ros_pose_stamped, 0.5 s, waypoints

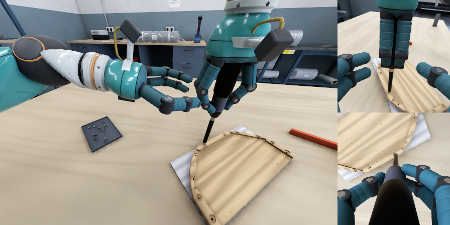R 418 -46 170, 2 0 -100, -26 97 -1, 19, tips 0 -18 144, 12 18 146, -12 18 145. L 400 18 200, 25 -94 -24, -97 -26 0, 61, tips 0 40 139, 12 -39 140, -12 -39 140. Base. Head 12 36. Camera 194 18 298, 79 16 -59, 20 -98 0
right_pose: {position: {x: 0.4184, y: -0.0455, z: 0.1698}, orientation: {x: -0.129, y: 0.992, z: -0.003, w: 0.008}}
right_gripper: {position: 0.0188}
right_thumb: {thumb_x: 0.0000, thumb_y: -0.0178, thumb_z: 0.1439}
right_index: {index_x: 0.0115, index_y: 0.0184, index_z: 0.1455}
right_middle: {middle_x: -0.0115, middle_y: 0.0179, middle_z: 0.1454}
left_pose: {position: {x: 0.3998, y: 0.0184, z: 0.2005}, orientation: {x: 0.626, y: -0.479, z: 0.489, w: 0.374}}
left_gripper: {position: 0.0613}
left_thumb: {thumb_x: 0.0000, thumb_y: 0.0396, thumb_z: 0.1388}
left_index: {index_x: 0.0115, index_y: -0.0387, index_z: 0.1397}
left_middle: {middle_x: -0.0115, middle_y: -0.0389, middle_z: 0.1399}
base: {forward: 0.0000, left: 0.0000, turn_left: 0.000}
head: {pan: 0.205, tilt: 0.629}

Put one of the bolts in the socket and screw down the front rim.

right_pose: {position: {x: 0.4211, y: -0.0486, z: 0.1662}, orientation: {x: -0.129, y: 0.992, z: -0.003, w: 0.008}}
right_gripper: {position: 0.0048}
right_thumb: {thumb_x: 0.0000, thumb_y: 0.0091, thumb_z: 0.1306}
right_index: {index_x: 0.0115, index_y: -0.0046, index_z: 0.1355}
right_middle: {middle_x: -0.0115, middle_y: -0.0021, middle_z: 0.1373}
left_pose: {position: {x: 0.3997, y: 0.0184, z: 0.2006}, orientation: {x: 0.626, y: -0.479, z: 0.489, w: 0.374}}
left_thumb: {thumb_x: 0.0000, thumb_y: 0.0397, thumb_z: 0.1388}
left_index: {index_x: 0.0115, index_y: -0.0386, index_z: 0.1393}
left_middle: {middle_x: -0.0115, middle_y: -0.0386, middle_z: 0.1399}
base: {forward: -0.0001, left: 0.0000, turn_left: 0.000}
head: {pan: 0.204, tilt: 0.629}
